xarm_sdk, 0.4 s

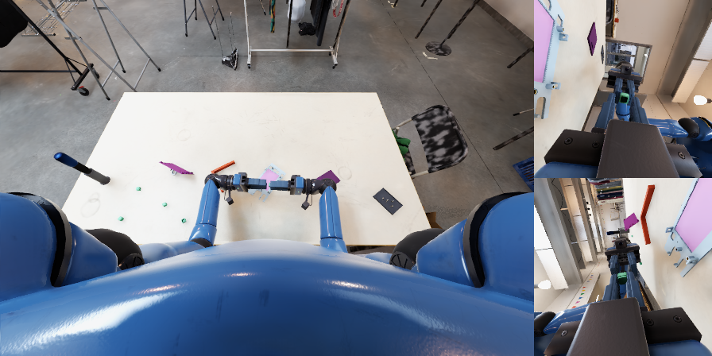R 405 -26 132, 6 100 -6, 6 -7 -100, 16. L 412 14 127, -8 -99 6, -6 7 100, 28. Base. Head 0 63. Camera 93 0 821, 45 0 -89, 0 -100 0
right.set_servo_cartesian([404.6, -26.0, 132.3, -93.7, -3.7, -3.5])
right.set_gripper_position(145)
left.set_servo_cartesian([412.1, 13.9, 127.5, 86.5, -3.7, -4.3])
left.set_gripper_position(256)
base.move(0.0, 0.0, 0.0)
head.move(0.0, 63.3)

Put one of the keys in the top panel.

right.set_servo_cartesian([404.4, -26.0, 132.5, -93.7, -3.8, -3.4])
right.set_gripper_position(0)
left.set_servo_cartesian([410.1, 10.1, 128.2, 86.5, -3.6, -4.3])
base.move(0.0, -0.1, 0.0)
head.move(0.1, 63.3)
